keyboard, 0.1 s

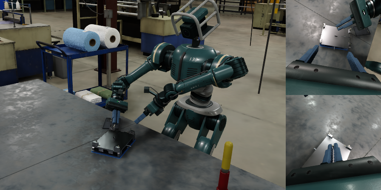R -118 671 1423, 0 62 -78, -88 -36 -30, 6. L 14 608 1349, -61 74 27, 40 0 92, 90. Base. Camera 816, 1 34 94, 100 -3 0

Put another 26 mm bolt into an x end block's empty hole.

R> d1 f4 s18 k3 e1 l4 x6
